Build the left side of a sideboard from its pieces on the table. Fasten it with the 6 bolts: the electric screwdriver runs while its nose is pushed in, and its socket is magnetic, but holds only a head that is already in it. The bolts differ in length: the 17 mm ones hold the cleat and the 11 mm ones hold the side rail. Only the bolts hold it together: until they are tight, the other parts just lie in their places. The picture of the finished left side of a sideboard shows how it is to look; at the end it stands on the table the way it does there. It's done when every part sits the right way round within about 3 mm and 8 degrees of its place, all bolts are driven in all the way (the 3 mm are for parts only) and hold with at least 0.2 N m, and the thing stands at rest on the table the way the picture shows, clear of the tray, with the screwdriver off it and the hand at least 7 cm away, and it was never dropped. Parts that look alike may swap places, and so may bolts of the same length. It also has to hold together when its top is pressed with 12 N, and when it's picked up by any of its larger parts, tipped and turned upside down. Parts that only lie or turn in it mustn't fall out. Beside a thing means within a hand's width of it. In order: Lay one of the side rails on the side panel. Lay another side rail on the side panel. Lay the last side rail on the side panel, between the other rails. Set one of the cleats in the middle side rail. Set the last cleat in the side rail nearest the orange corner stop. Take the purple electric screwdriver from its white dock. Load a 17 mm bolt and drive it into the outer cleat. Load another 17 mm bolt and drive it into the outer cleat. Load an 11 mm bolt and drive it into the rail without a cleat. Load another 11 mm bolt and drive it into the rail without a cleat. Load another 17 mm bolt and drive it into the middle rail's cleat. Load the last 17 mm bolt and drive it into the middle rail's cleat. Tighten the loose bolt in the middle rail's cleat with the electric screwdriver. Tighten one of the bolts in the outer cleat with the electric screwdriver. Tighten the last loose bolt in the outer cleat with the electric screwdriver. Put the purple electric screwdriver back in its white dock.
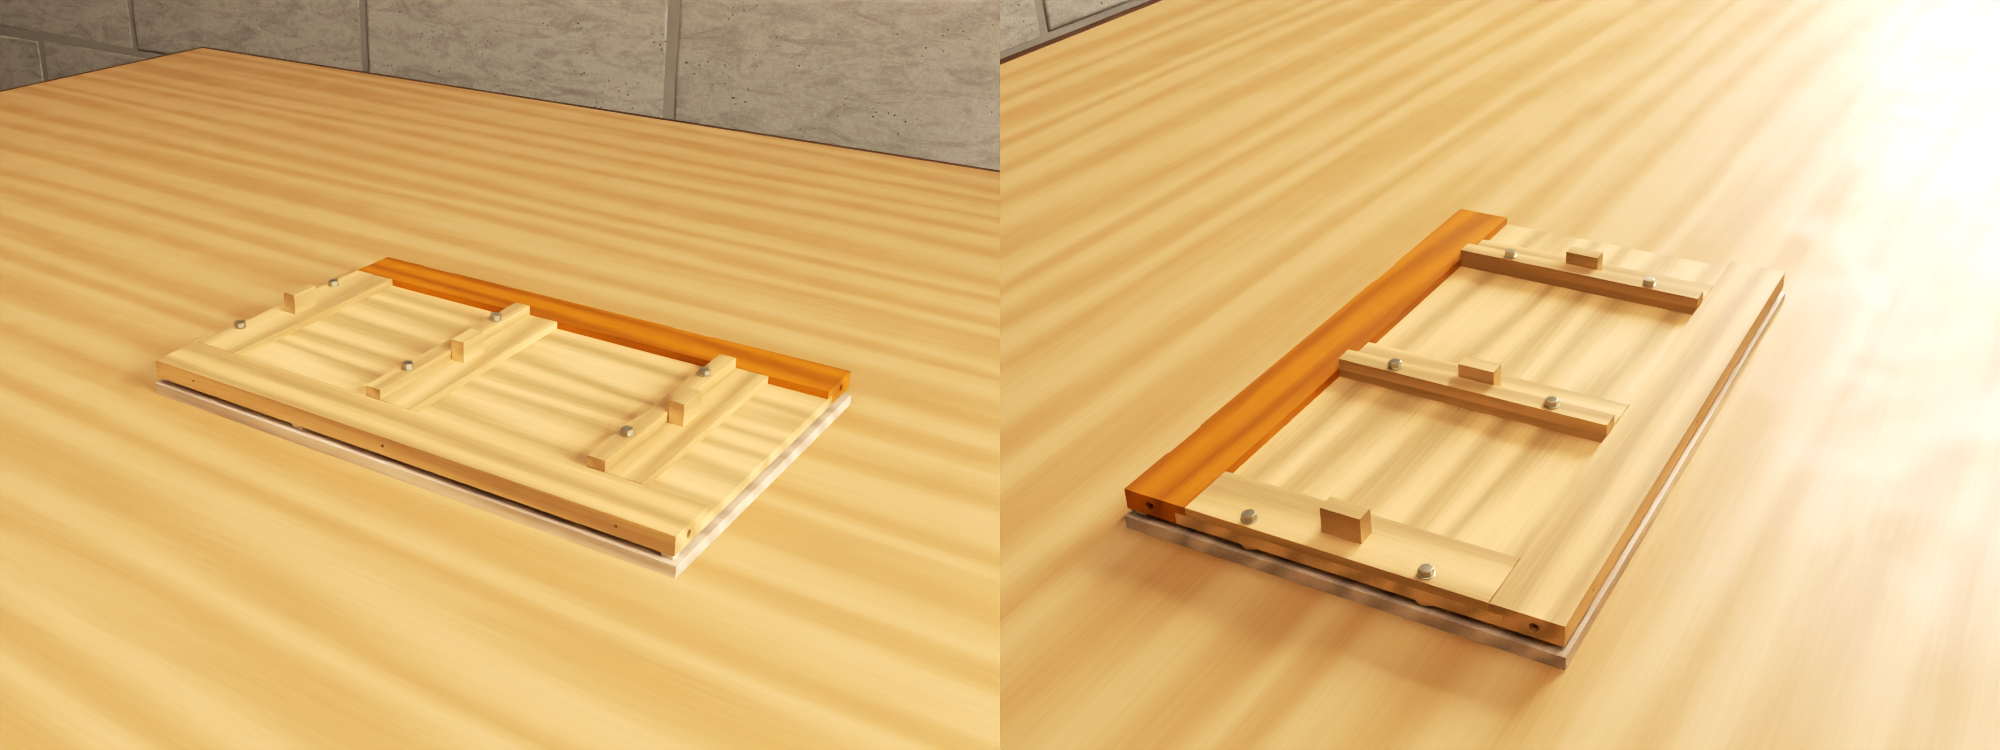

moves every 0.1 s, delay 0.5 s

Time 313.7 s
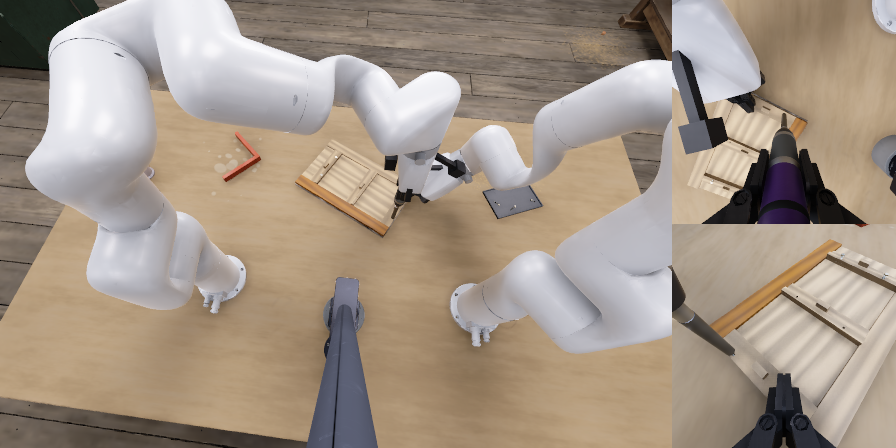C566 R545686355430570490486500599000e598559299 L536650338503600500488500401029e439556301

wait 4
L499502500
R500502499 L498504499
L497505499
L498505499
L498506499
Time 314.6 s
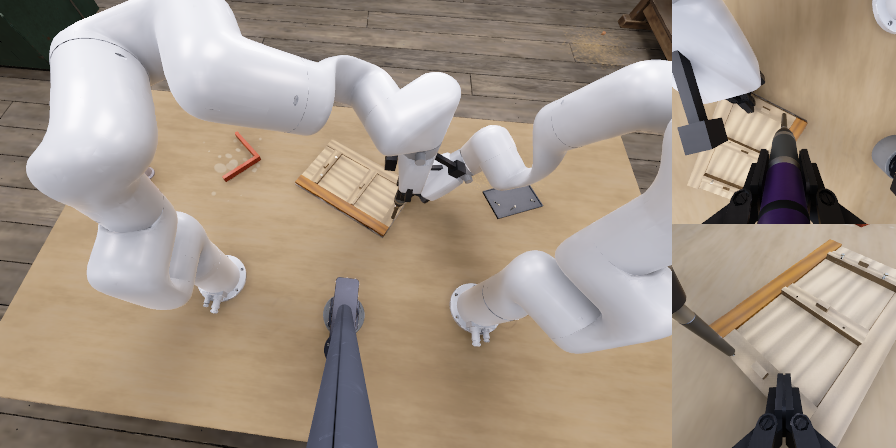C566 R545686355430570490486500599000e598559299 L536650338503600500488500401029e439556301

L498508499
hold
L497507499
hold
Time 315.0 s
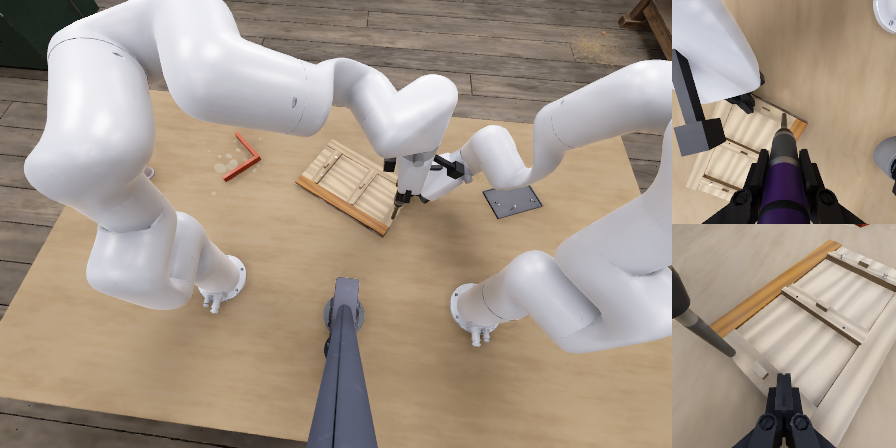C566 R545686355429570490486500599000e598559299 L536651338504600500488501401029e439556301

L497507499
hold
hold
hold
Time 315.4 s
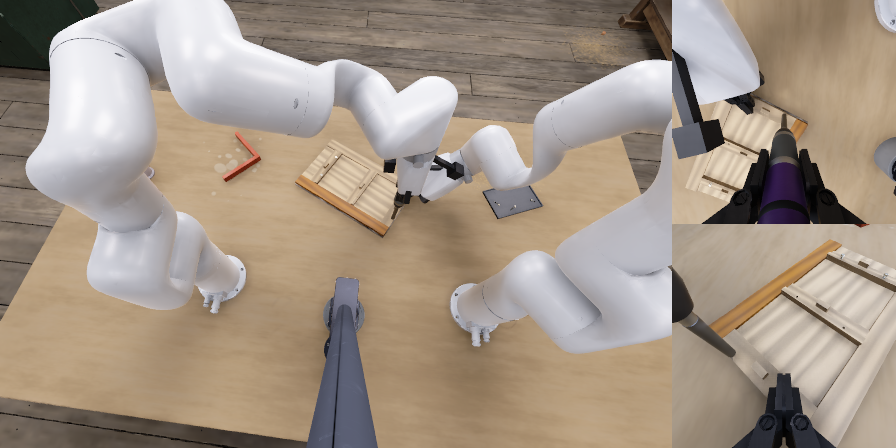C566 R545686355429570490486500599000e598559299 L536652338504600500488501401029e439556301

L497506499
hold
R500502499
hold
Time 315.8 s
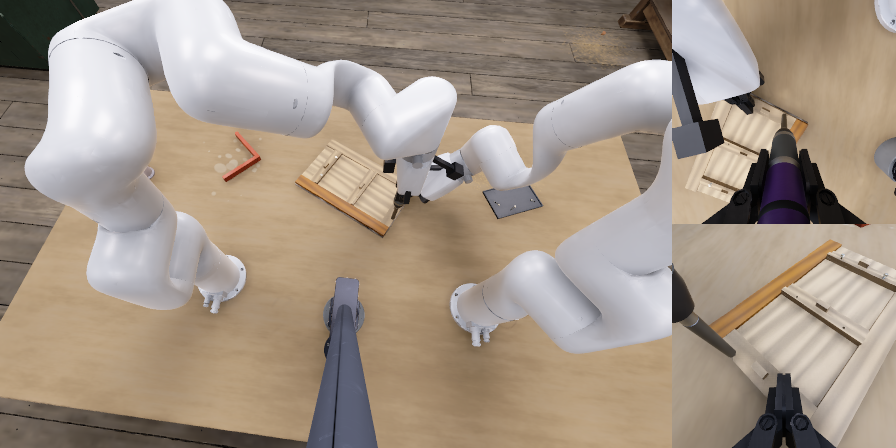C566 R545686355429570490486500599000e598559299 L536652338505600500488501401029e439556301

hold
L497505499
L498503499
L498500499
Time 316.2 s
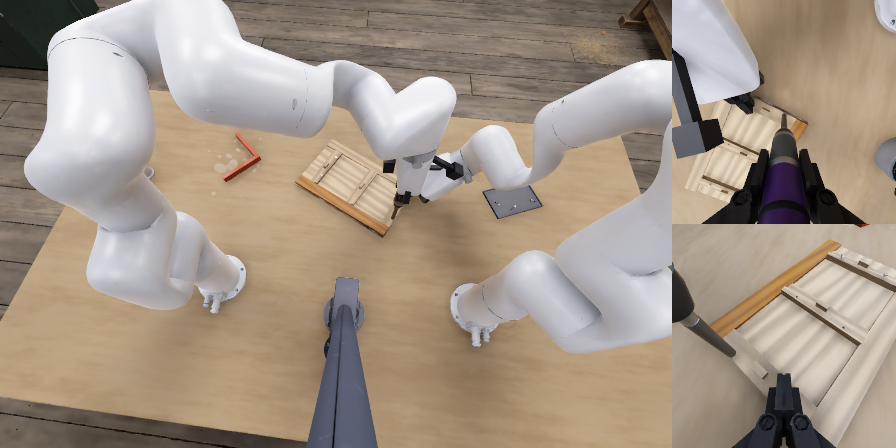C566 R545686355429570490486500599000e598559299 L536652338505600500488501401029e439556301

L499498500
R500502499500500499506 L500497500
L501495500
L501493500
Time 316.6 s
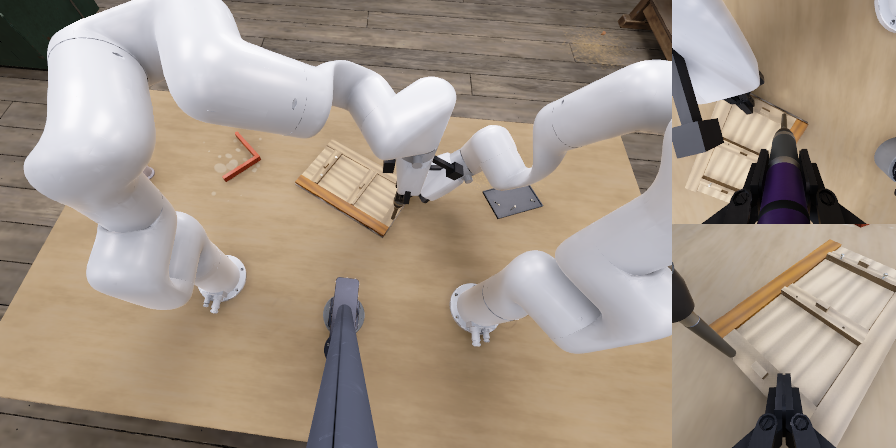C566 R545686355429570490486500599000e598559299 L536652338505600500488501401029e438556301

R500502499500500500497
hold
hold
hold
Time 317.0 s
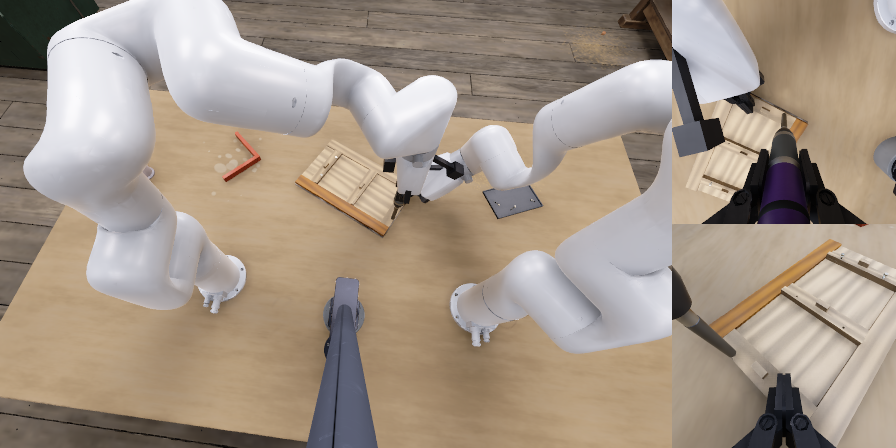C566 R545686355430571490486500599000e598559299 L536651338504600500488500401029e439556301

hold
hold
hold
hold
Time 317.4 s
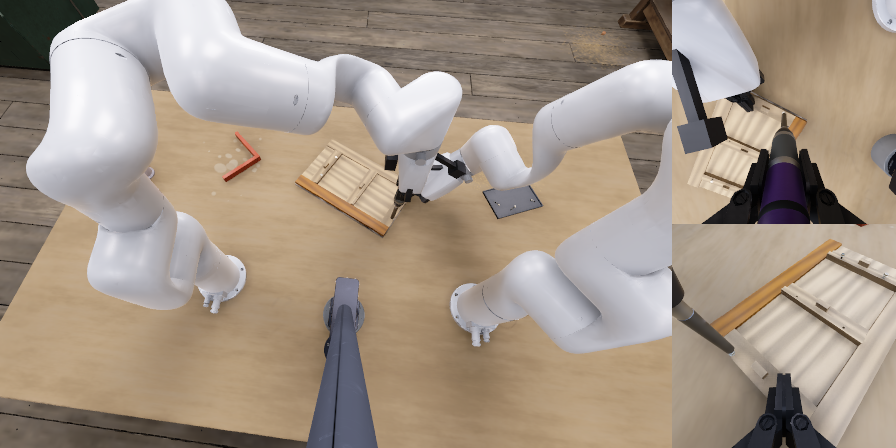C566 R545686355430571490486500599000e598559299 L536650338503600500488500401029e439556301

hold
hold
hold
hold
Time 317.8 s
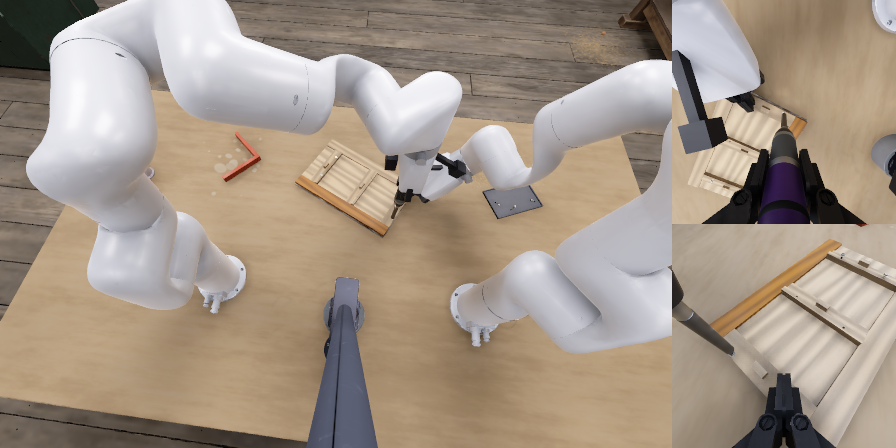C566 R545686355430570490486500599000e598559299 L536650338503600500488500401029e439556301

L500501501
L500502502
L500504502
L499504501
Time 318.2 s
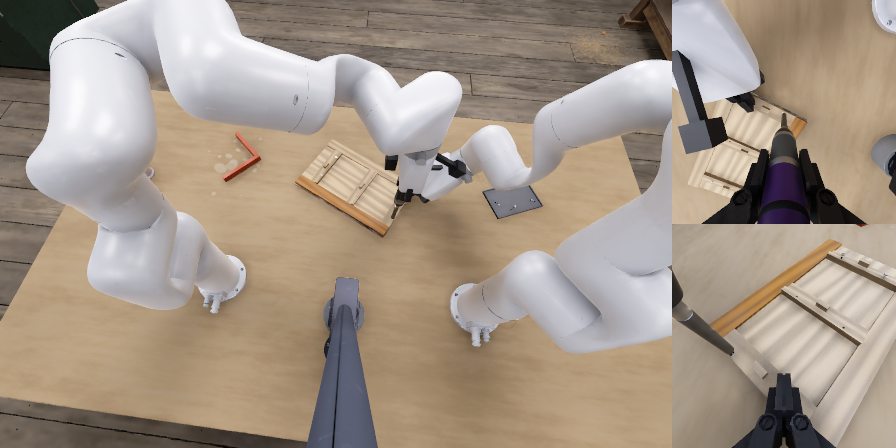C566 R545686355430570490486500599000e598559299 L536650338503600500488500401029e439556301

L498504500
L497506499
L498507499
L498508498
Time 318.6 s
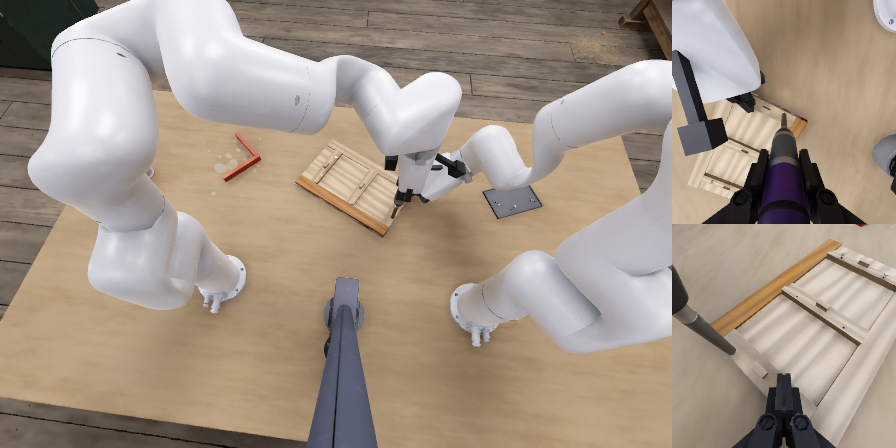C566 R545686355430571490486500599000e598559299 L536651338503600500488500401029e440557301

hold
L497507498
hold
hold
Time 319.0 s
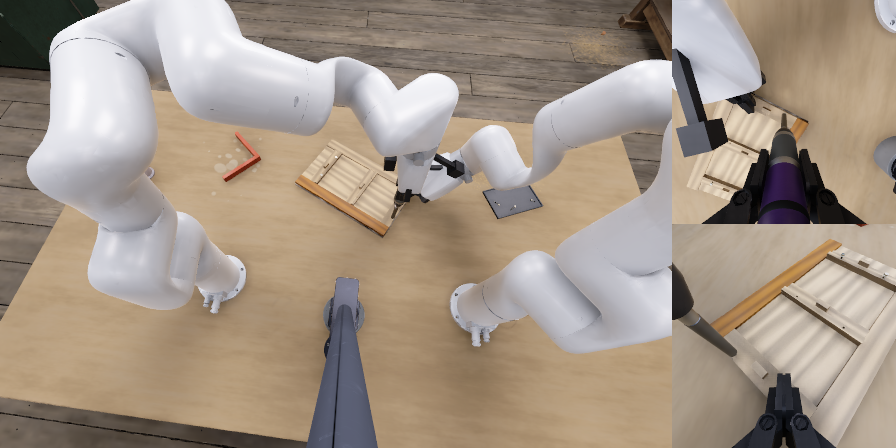C566 R545686355430571490486500599000e598559299 L536651338504600500488500401029e439556301

L497507499
L498507499
hold
hold
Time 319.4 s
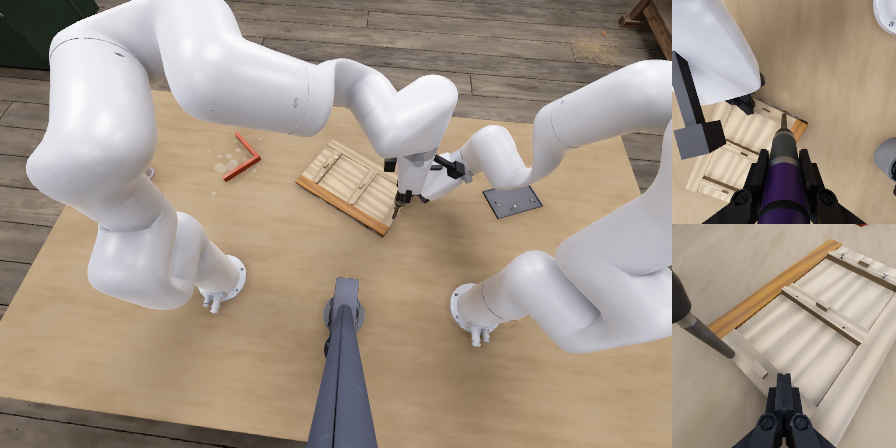C566 R545686355430571490486500599000e598559299 L536652338504600500488500401029e439556301

hold
hold
hold
hold
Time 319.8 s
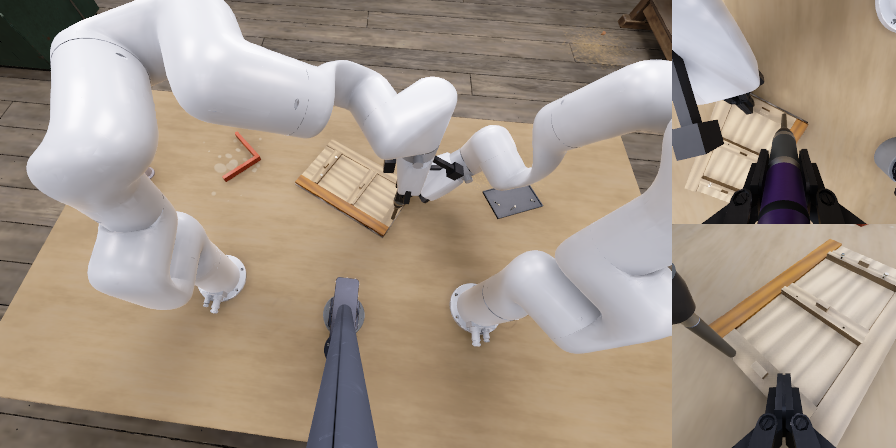C566 R545686355430571490486500599000e598559299 L536652338504600500488500401029e439556301

hold
hold
hold
hold
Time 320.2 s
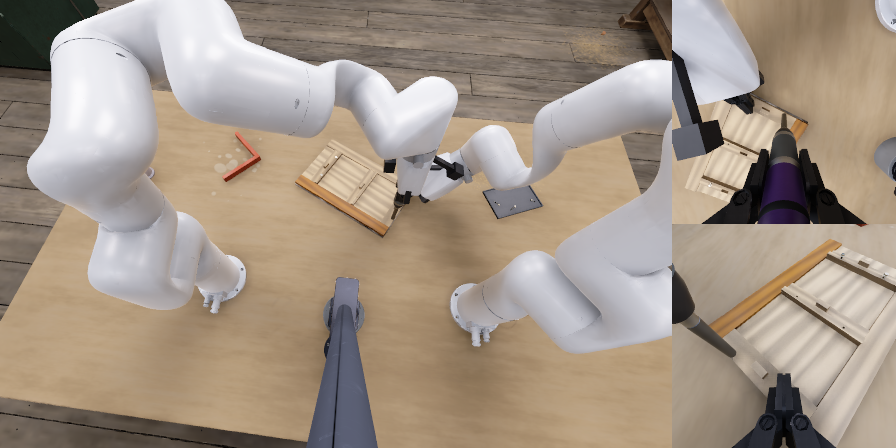C566 R545686355430571490486500599000e598559299 L536652338504600500488500401029e439556301

hold
hold
hold
hold
